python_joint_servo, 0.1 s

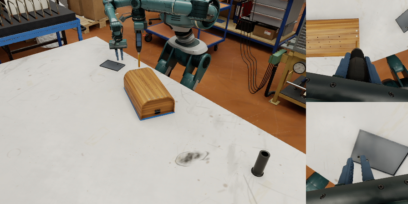R joints 69 55 -90 118 -106 75 13, 376 -186 822, 0 11 -99, 79 -61 -7, 17. L joints 111 28 -99 101 -71 88 34, 431 81 1038, 0 0 -100, -60 -80 0, 31. Torso joints 375. Base. Camera 1225 1058 1586, -54 -59 -60, -74 67 1
right.servo_j([1.212, 0.953, -1.570, 2.064, -1.851, 1.313, 0.220])
right.gripper.move(0.017)
left.servo_j([1.942, 0.497, -1.723, 1.762, -1.244, 1.535, 0.597])
left.gripper.move(0.031)
torso.move(0.375)
base.move(0.000, 0.000, 0.000)

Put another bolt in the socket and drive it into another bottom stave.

right.servo_j([1.196, 0.902, -1.622, 2.050, -1.939, 1.366, 0.336])
left.servo_j([1.940, 0.497, -1.724, 1.763, -1.246, 1.533, 0.598])
left.gripper.move(0.000)
torso.move(0.377)
